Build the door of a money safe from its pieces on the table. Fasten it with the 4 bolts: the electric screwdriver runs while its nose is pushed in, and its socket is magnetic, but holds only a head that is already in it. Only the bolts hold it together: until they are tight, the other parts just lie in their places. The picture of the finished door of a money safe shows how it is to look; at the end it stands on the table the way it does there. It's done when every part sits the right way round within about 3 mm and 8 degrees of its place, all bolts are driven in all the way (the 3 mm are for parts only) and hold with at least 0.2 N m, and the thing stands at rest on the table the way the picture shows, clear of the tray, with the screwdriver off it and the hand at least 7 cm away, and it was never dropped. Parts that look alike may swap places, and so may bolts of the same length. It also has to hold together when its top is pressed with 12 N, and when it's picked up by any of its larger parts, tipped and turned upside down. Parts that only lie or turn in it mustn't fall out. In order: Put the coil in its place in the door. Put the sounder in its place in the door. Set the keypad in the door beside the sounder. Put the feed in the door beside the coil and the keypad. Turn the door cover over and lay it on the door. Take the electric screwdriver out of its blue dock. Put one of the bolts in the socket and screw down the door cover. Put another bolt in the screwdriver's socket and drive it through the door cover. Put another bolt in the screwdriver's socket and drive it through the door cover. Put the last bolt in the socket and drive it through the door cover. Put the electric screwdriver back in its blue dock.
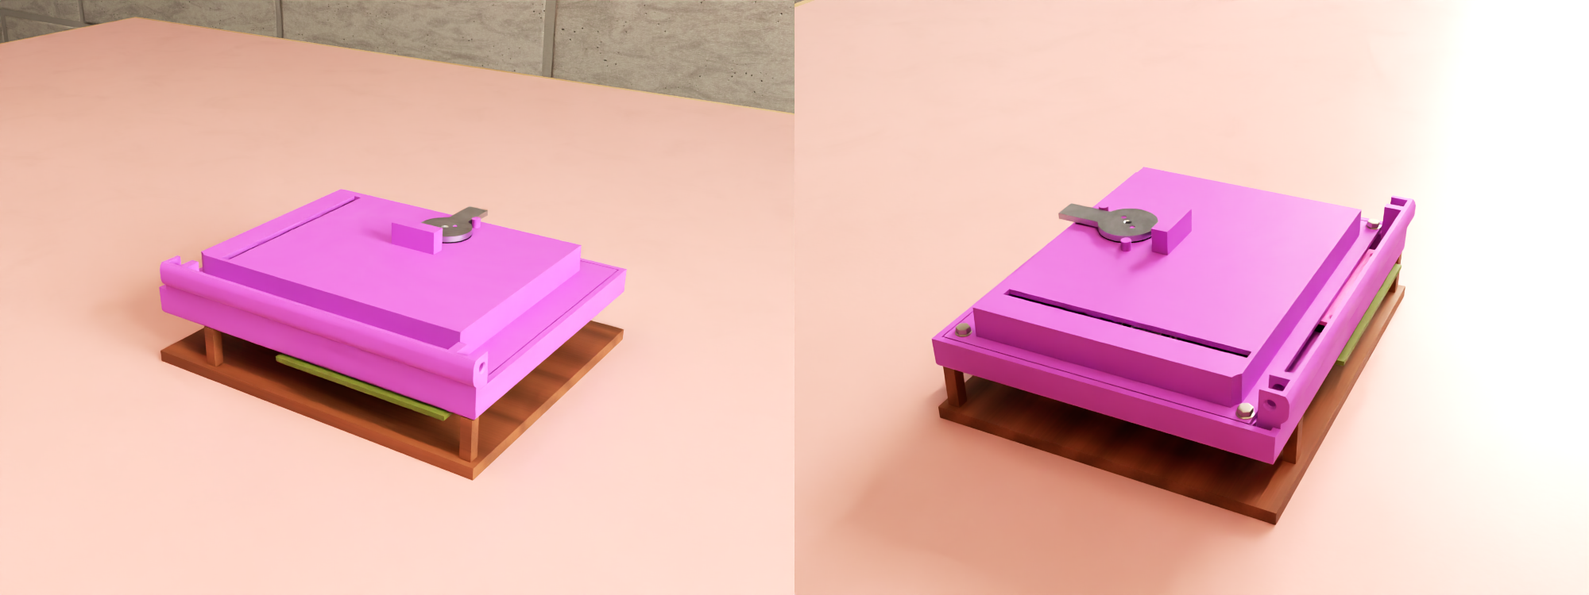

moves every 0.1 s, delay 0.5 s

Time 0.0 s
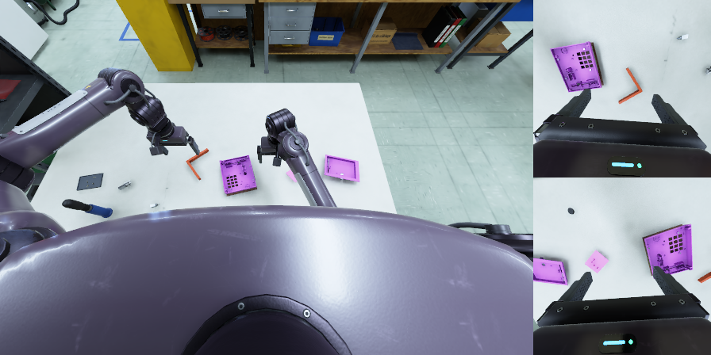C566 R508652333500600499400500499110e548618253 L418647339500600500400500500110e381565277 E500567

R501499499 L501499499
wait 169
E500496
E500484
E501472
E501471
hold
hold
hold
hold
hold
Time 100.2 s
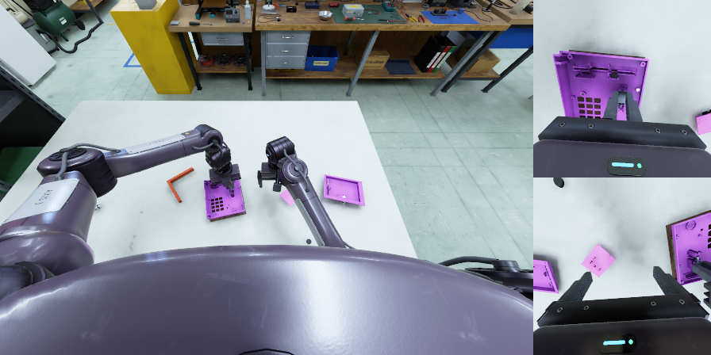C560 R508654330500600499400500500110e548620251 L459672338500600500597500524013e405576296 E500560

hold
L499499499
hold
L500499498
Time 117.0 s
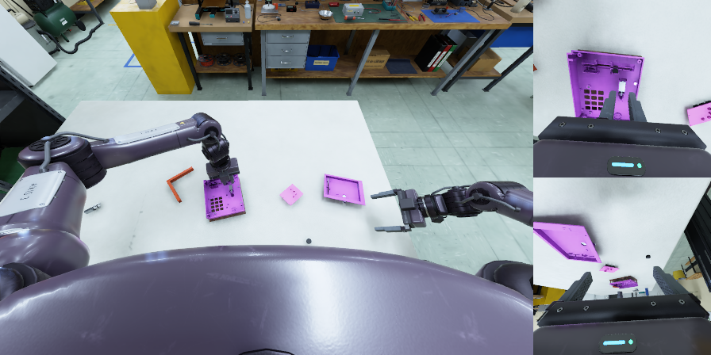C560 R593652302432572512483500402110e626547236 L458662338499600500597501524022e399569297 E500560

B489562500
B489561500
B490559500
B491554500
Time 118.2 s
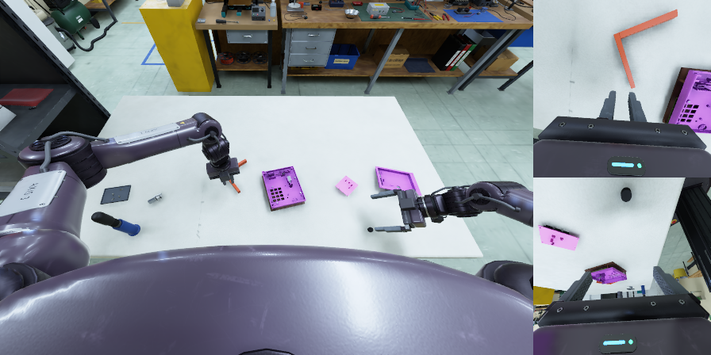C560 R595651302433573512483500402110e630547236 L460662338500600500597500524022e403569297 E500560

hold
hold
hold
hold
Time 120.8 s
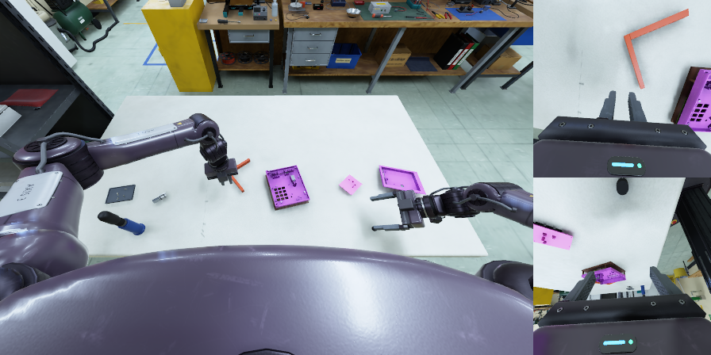C560 R594655302432572512483500402083e629549239 L455662337500600500598500518027e399568295 E500560

R500520498 L453503493499521498500
R500512499 L455504493499520497500
R500505499 L456504494499520497500
L456504494499521497500
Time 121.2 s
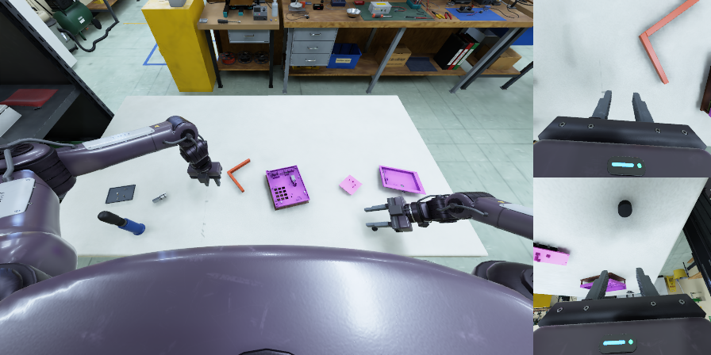C560 R594670302432572512483500401035e628557248 L437664336503600497600497491037e389565287 E500560

L454503494500521497500
L452504494500521496500
L453504494500521496500
L455504495500520497500e500495501
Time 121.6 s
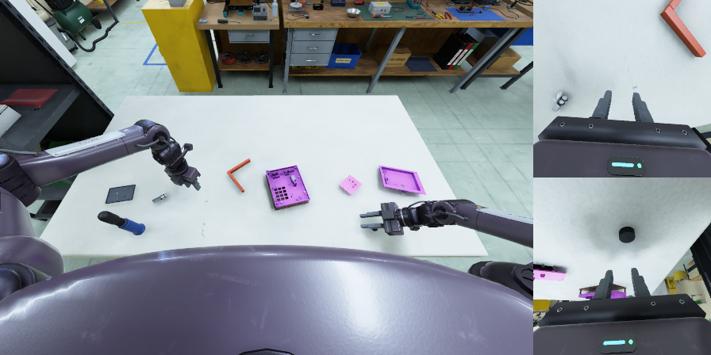C560 R595679301432572512483500401032e627561251 L417666333505600494591493460037e382562280 E500560

L460503495500519497500
L466503496500516497500
L476502497500511498500
L486501498500506499500
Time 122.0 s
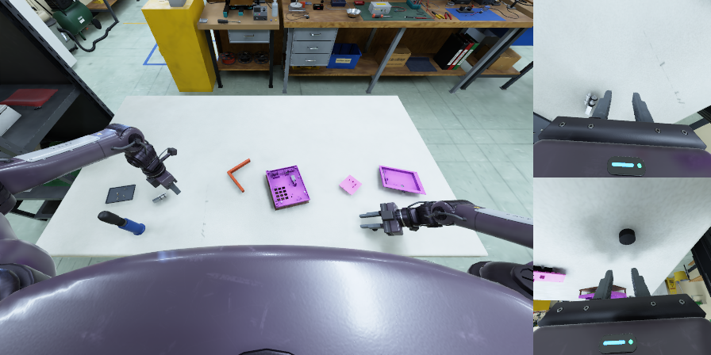C560 R595679301432572512483500401032e627561251 L397668331508599491574488433037e378560275 E500560

L494500498500503500500
hold
hold
hold
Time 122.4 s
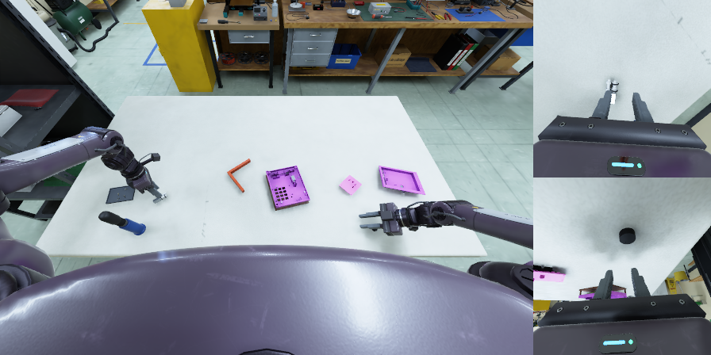C560 R595679302432573512483500401032e627561251 L380670330510599489553485417037e379560276 E500560

hold
hold
hold
hold
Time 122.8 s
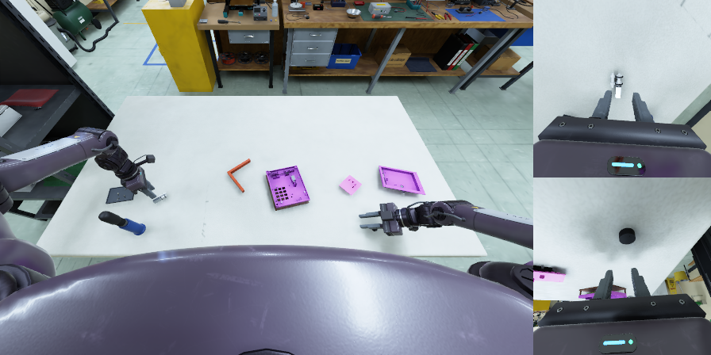C560 R595679301432573512483500401032e627561251 L378670330510599488550485415037e379560276 E500560

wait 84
R501500499501498499500
R502499498503496497500
R504498497505492492500
R507496495508486487500
R509495494511481483500
R512494492512477480500
R513494492511475479500
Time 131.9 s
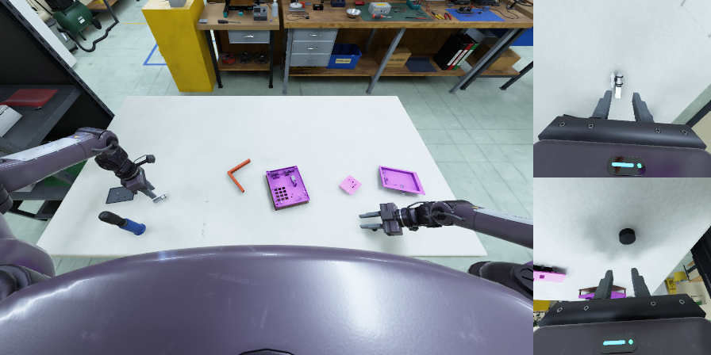C560 R595679301433573511485502401032e627561251 L378670330510599488550485415037e379560276 E500560

R513494493509474479500
R513493493506473479500
R513493493504472479500
R512493493503473481500
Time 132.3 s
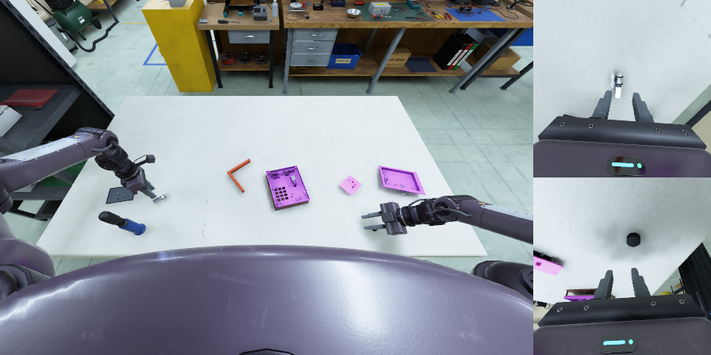C560 R598678300445583508505514401032e628557249 L378670330510599488550485415037e379560276 E500560

R512493494502475483500
R510494495500480486500
R506497496500487491500
R503499498500493496500
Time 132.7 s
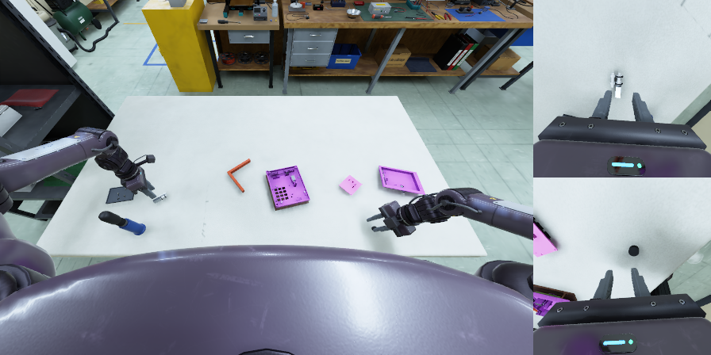C560 R605675297475597503554517417032e630552244 L378670330510599488550485415037e379560277 E500560

R501499498
hold
hold
hold
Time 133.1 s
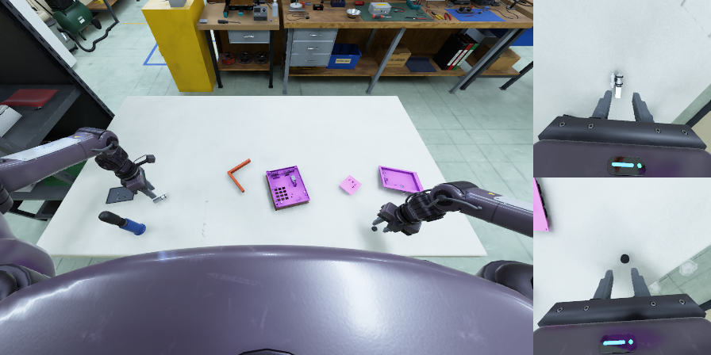C560 R609673295496600500579503439032e630551243 L378670330510599488550485415037e379560277 E500560

hold
hold
hold
hold
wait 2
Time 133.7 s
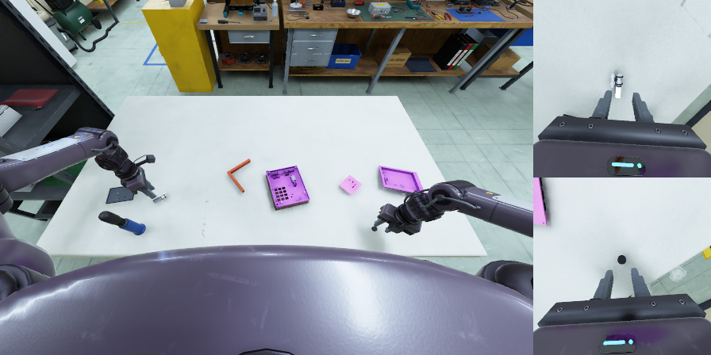C560 R610672294500600500583500444032e630551243 L378670330510599488550485415037e379560276 E500560

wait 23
R500501500500500499500
R501504501
R502508502
R503513503
R503516503
R502517502
R501516500
R500514499
R500511499
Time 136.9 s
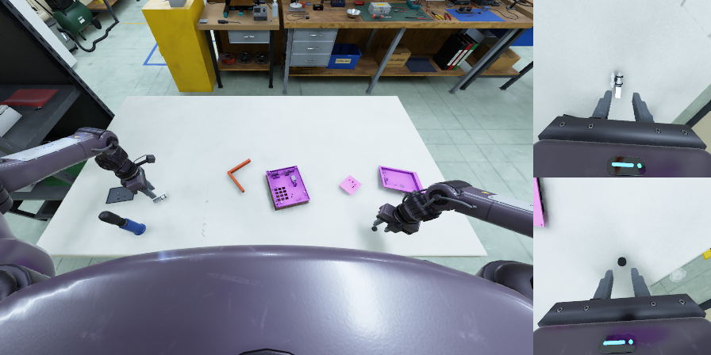C560 R611675295501600500583499444032e629553246 L378670330510599488550485415037e379560277 E500560

R500506499
R500503499
hold
hold
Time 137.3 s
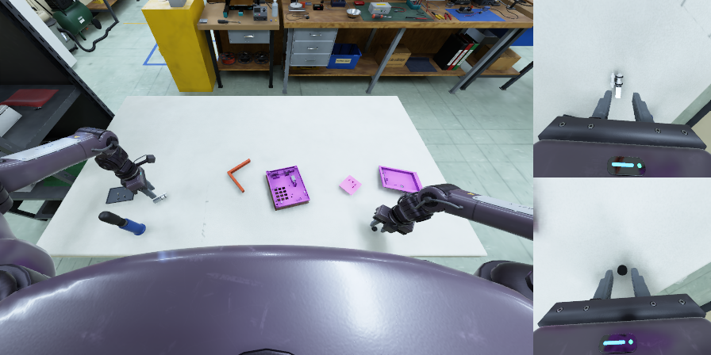C560 R611683296501600500583499444032e628557250 L378670330510599488550485415037e379560276 E500560

R500500499500500500494
hold
hold
R500499500500500500494
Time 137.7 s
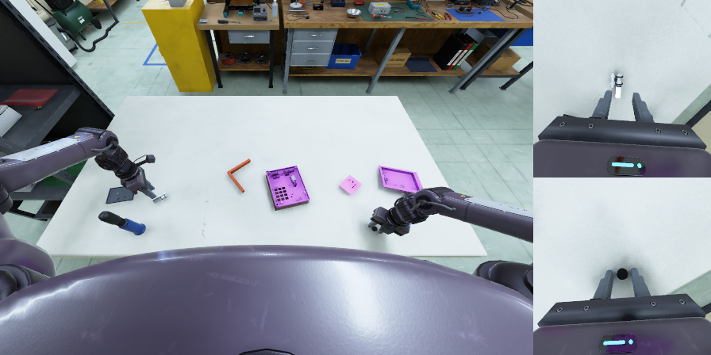C560 R611685296501600500583499444032e628558251 L378670330510599488550485415037e379560276 E500560

hold
R500500499500500500494
R500500499
hold
hold
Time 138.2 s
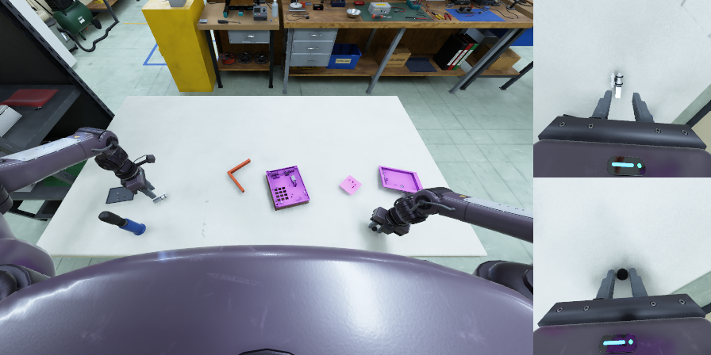C560 R611686296501600500583499444020e628558251 L378670330510599488550485415037e379560276 E500560

R500500499501500500494
hold
hold
hold
hold
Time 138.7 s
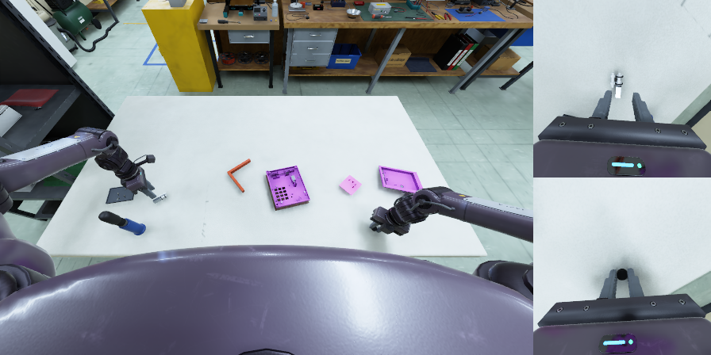C560 R611685296501600500583499444019e628558251 L378670330510599488550485415037e379560276 E500560

hold
hold
hold
hold
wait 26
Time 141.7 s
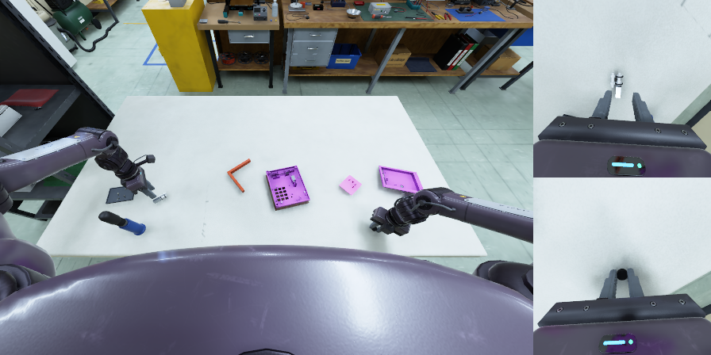C560 R611685296501600500583500444018e628558251 L378670330510599488550485415037e379560276 E500560

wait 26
R500498499
R500495499
R500489500
R500484500
R498479500
R494476501499498500500
R485479505499495500500
R475484510500492500500
R464490514500489500500
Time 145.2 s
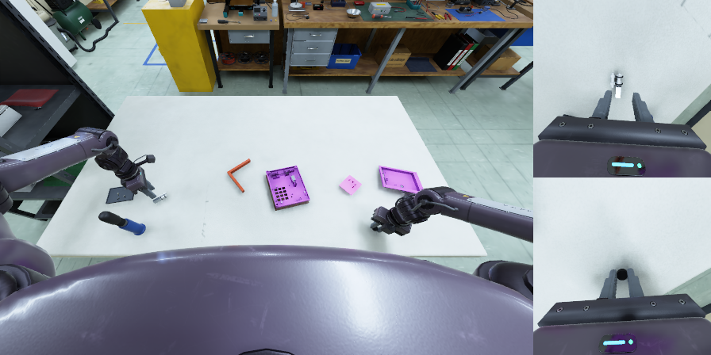C560 R611682296501600501583500444018e629556249 L378670330510599488550485415037e379560276 E500560

R457495516500487500500e494510528
R454497517500486500500
R455497517500486500500
R456498515500486500500
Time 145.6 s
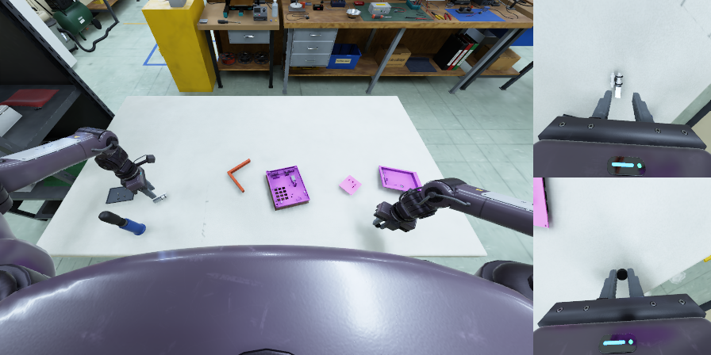C559 R607673298501600500586499448018e629554248 L378670330510599488550485415037e379560277 E500560

R458498515500487500500
R457498516500487501500
R455498517500486501500
R454498518500486500500e473509539
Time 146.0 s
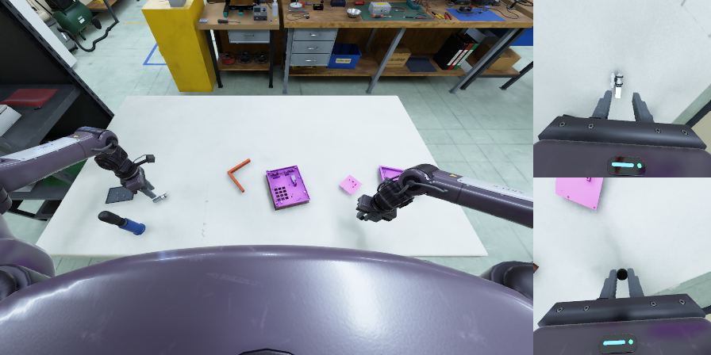C560 R588670305501600500594499466018e626558260 L378670330510599488550485415037e379559276 E500560

R454498518500485500500
R455497517501485500500
R456497516501486500500
R460497515500488500500
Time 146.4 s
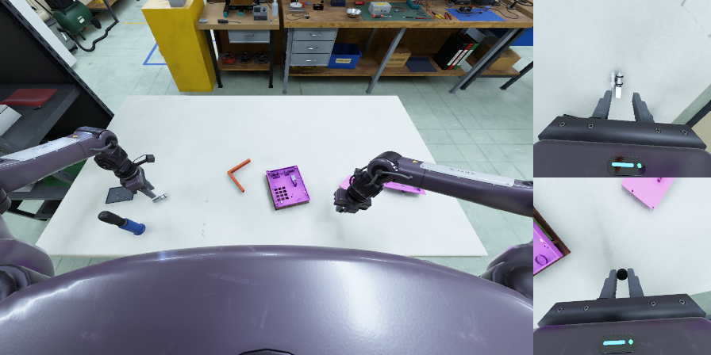C560 R569670313500600500599500486018e618564275 L378670330510599488550485415037e379559276 E500560

R466498512500489500500
R476499509501492500500
R486499505501495500500
R494499501
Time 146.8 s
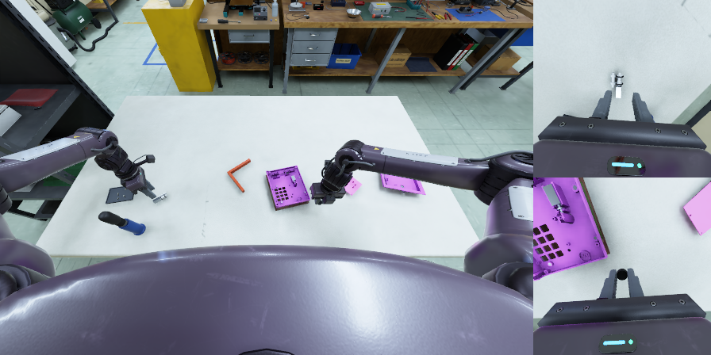C560 R548669321500600500600500509018e605568290 L378670329510599488550485415037e380560276 E500560

hold
hold
hold
hold
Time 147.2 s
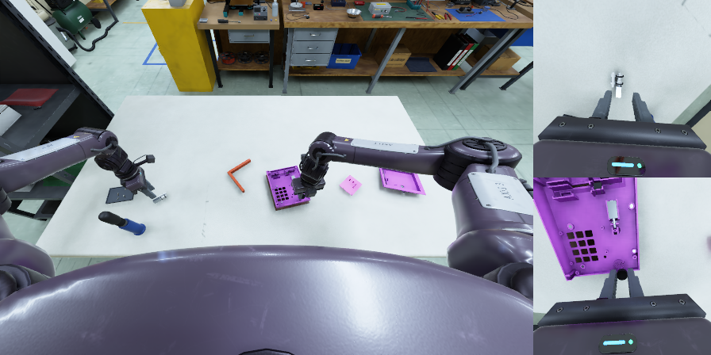C560 R535669326501600501597499523018e595569297 L379670329510599488550485415037e380559276 E500560

hold
hold
hold
hold
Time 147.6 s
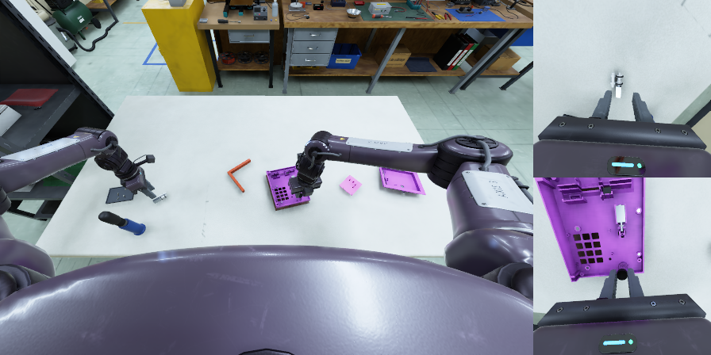C560 R534669326501600501597499524018e595569297 L378670329510599488550485415037e380559276 E500560

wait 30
R501501499499500501500
R502503499
R503505499
R503507498500501500500
R502508498
R501508498
R501508499
R501508499
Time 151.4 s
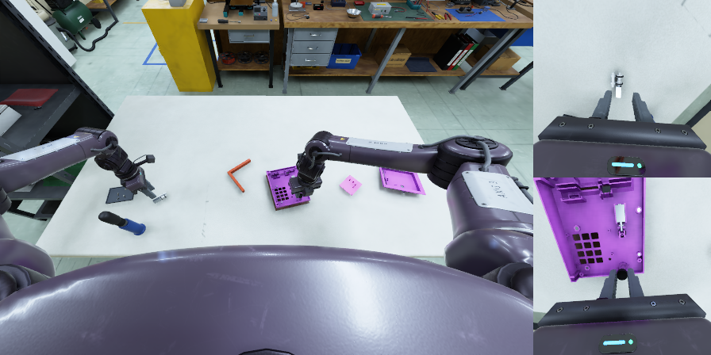C560 R534670326500600500597500524018e595570297 L378670329510599488550485415037e380559276 E500560

R500506499
R501504499
R501502500
hold
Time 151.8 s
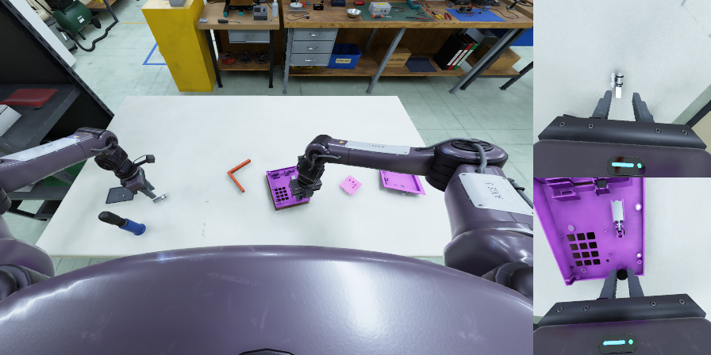C560 R535673326500600500597500523018e594571297 L378670329510599488550485415037e380559276 E500560

R500500499
hold
hold
hold
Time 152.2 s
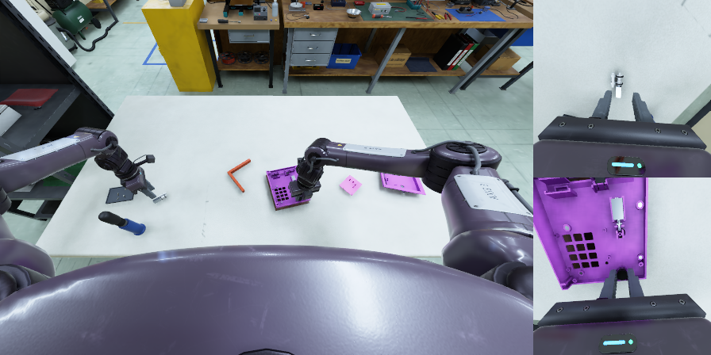C560 R535676326500600500597500524018e593573296 L378670329510599488550485415037e380559276 E500560

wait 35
R501501499
R501502499500500501500
hold
hold
R502500499
R502501499
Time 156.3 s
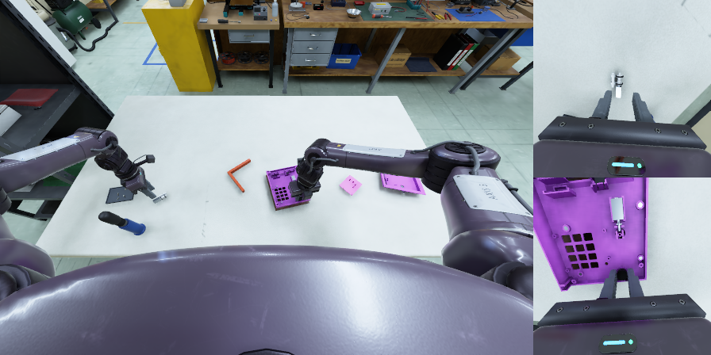C560 R535676326500600500597500523018e593573296 L378670329510599488550485415037e380559276 E500560

R501501500
hold
R500500500
hold
R500500499
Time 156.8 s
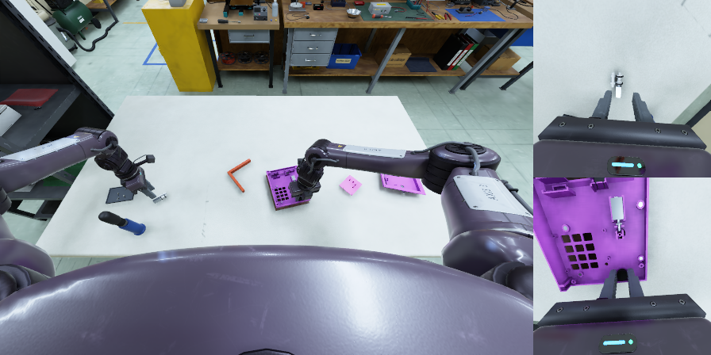C560 R535677326499600500597501523018e594573296 L378670329510599488550485415037e380559276 E500560

hold
R501500498
hold
R502500499
hold
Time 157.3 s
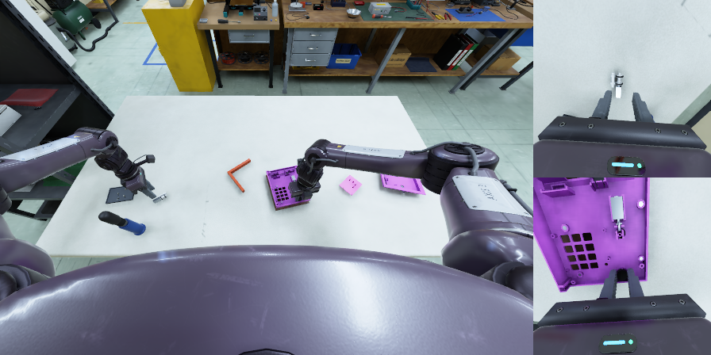C560 R535677326499600500597501523018e593573296 L378670329510599488550485415037e380560276 E500560

R501500499
R501501499
hold
hold
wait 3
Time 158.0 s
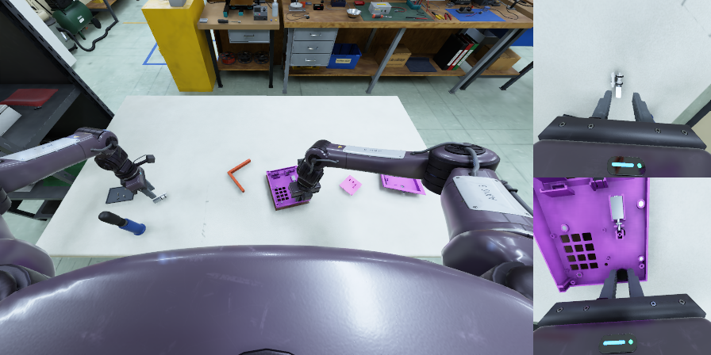C560 R535678326499600500597501523018e593573296 L378670329510599488550485415037e380559276 E500560

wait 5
R501501499500500500515
R501501499500500500507
hold
hold
hold
R501499499500500500494
hold
R500499499
hold
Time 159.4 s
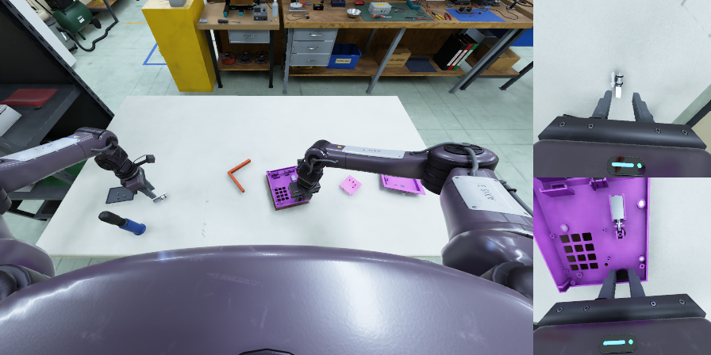C560 R535678326500600500597500524034e593574296 L379670329510599488550485415037e380560276 E500560

hold
hold
hold
R501499499
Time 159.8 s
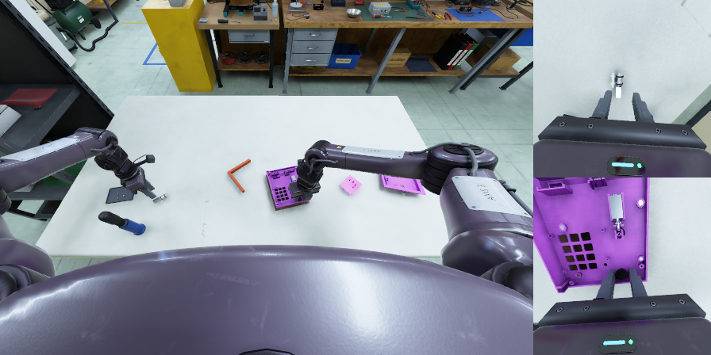C560 R535678326500600500597500524025e593574296 L378670329510599488550485415037e380559276 E500560

hold
R501497500501500500503
R501494500
R501490499e500493503
R500487499
R500483499500500500494
R501480498
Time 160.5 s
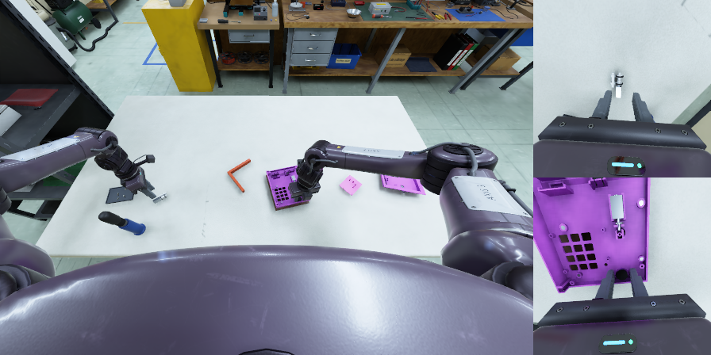C560 R535678326500600500597500524027e593573296 L378670329510599488550485415037e380559276 E500560

R501481499
R501486499500500500505
R501492499
hold
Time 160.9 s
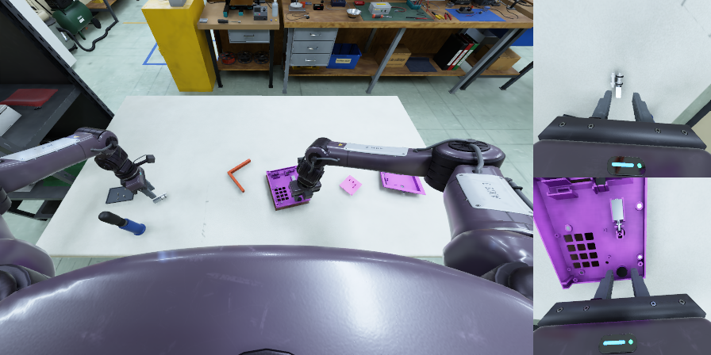C560 R535673326500600500597500524030e594570297 L378670329510599488550485415037e380559276 E500560

hold
hold
hold
hold
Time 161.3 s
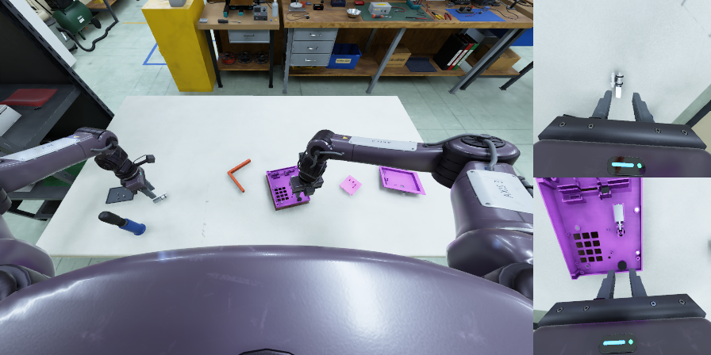C560 R535666326500600500597500524024e596568297 L378670329510599488550485415037e380559276 E500560

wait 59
R502499499500501501540
R506499500500503501540
R512500502500506500540
R523501506500511500540
R532501509500517500540
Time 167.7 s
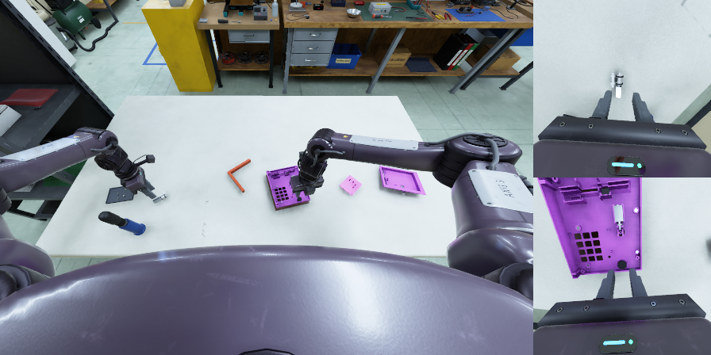C560 R535666326500600500597500524025e596568297 L378670329510599488550485415037e380559276 E500560

R538501510500521500533
R542501510500523500500
R545502511500524500500
R546502512500524500500
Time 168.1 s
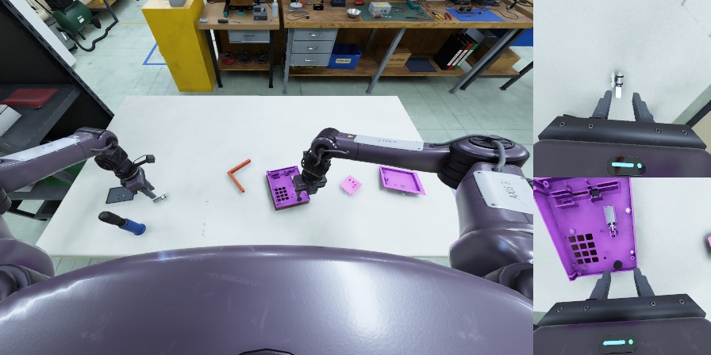C560 R540666328500600500599500514055e600567294 L379670329510599488550485415037e380559276 E500560

R546502511500524500500
R544501511500524500500
R544501511500523500500
R543501512501522500500
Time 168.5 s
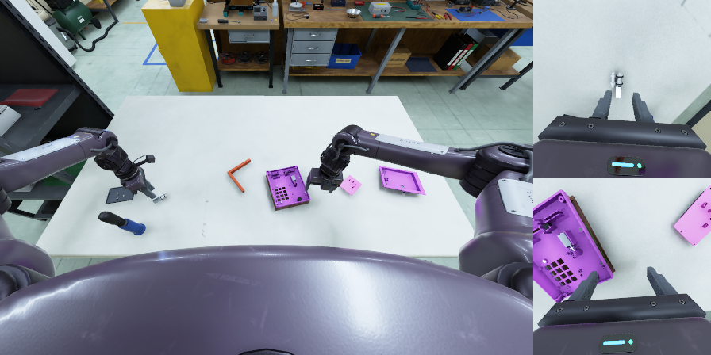C560 R555667332500600500599500484088e606566289 L378670329510599488550485415037e379559276 E500560

R540501511501521500500
R533501508500518500500
R523501505500512499500
R513500503500507499500
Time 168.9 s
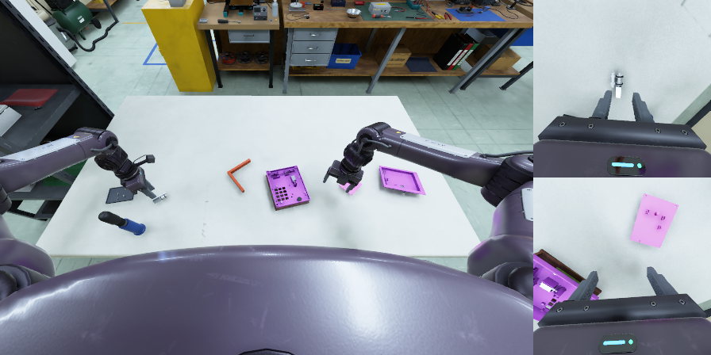C560 R577668338499600500584500446088e613565282 L378670329510599488550485415037e379560276 E500560

R505499501
hold
hold
hold
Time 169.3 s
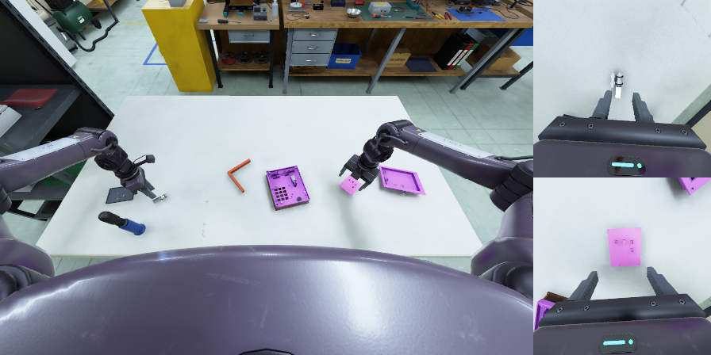C560 R591669342500600500568501427088e614565280 L378670329510599488550485415037e379560276 E500560

hold
hold
hold
hold
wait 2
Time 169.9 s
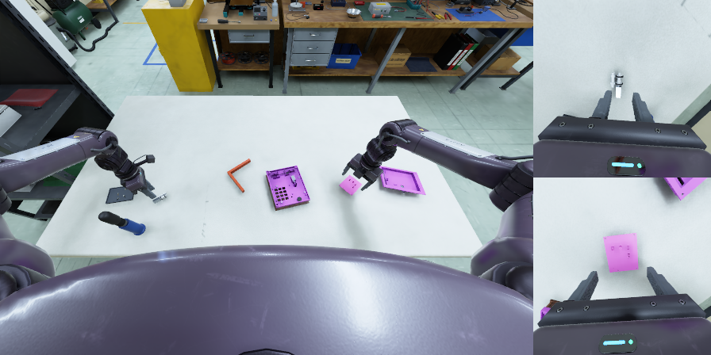C560 R593669343500600500565500424088e614565280 L378670329510599488550485415037e379560276 E500560

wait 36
R501500499
R503503500e497499505
R505507502
R507512505500499500500
R509518506500498501500
R508520504
R505520502501499500500
R502516500
R501512499
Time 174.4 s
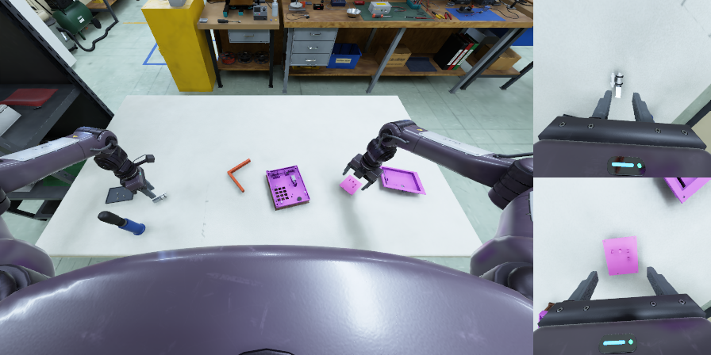C560 R595670344500600500565500424088e613565281 L378670329510599488550485415037e379559276 E500560

R500509499
R500506499
R500503499
R500501499
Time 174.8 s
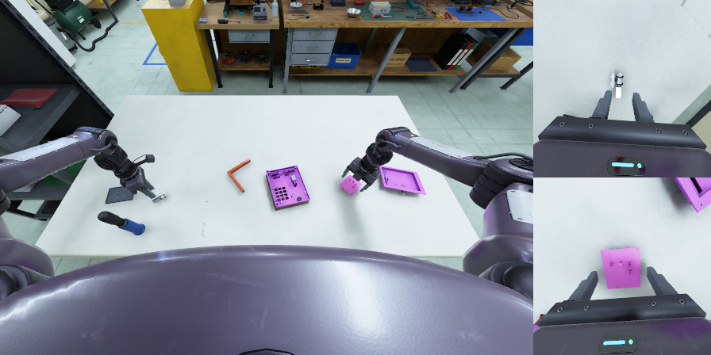C560 R597680346500600500567501426088e609570284 L378670329510599488550485415037e379559275 E500560

hold
R500499499500500500492
hold
hold
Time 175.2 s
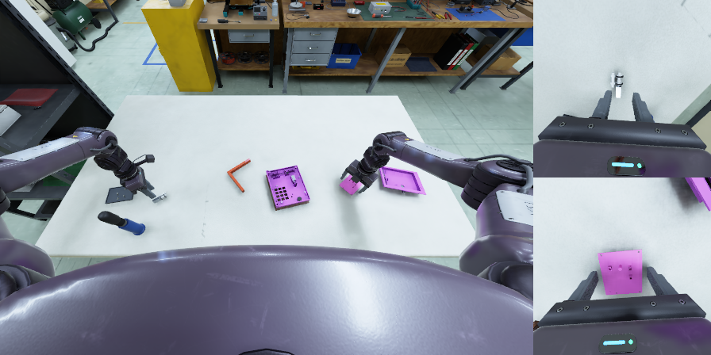C560 R597683346500600501567501426088e608571285 L378670329510599488550485415037e379559276 E500560

hold
R500500499500500500492
hold
R500499498500500500492
hold
